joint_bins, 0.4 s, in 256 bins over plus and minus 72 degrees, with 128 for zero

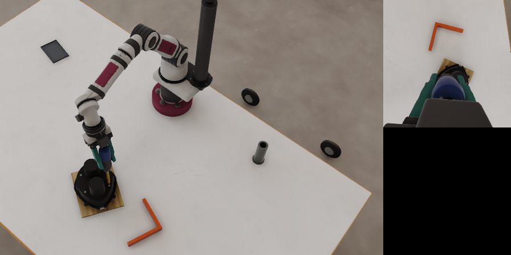R joints -5 32 74 -5 81 -102, 479 114 243, 7 30 -95, 98 -21 1, 36. Camera 989 764 1655, -47 -31 -83, -63 78 6

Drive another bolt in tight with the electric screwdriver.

138 116 143 129 128 121 0
